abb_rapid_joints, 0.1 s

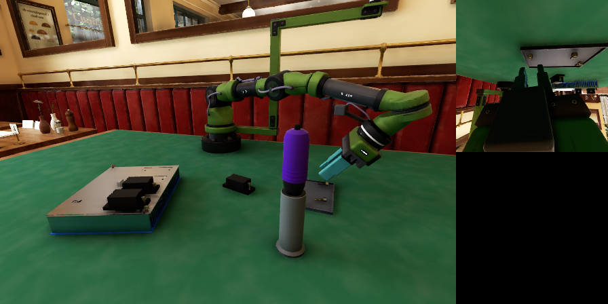R joints -61 78 13 25 -90 157 -95, 246 419 48, -12 -62 -77, 99 -1 -15, 24. Camera 831 410 283, -86 -40 -31, -40 91 -4
MoveAbsJ [-61.0,77.6,13.2,25.4,-89.8,157.3,-95.3], vmax, fine, tool0;
g_MoveTo 23.8;

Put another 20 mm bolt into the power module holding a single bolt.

MoveAbsJ [-60.1,77.6,16.4,27.9,-87.4,152.2,-88.9], vmax, fine, tool0;
g_MoveTo 15.8;
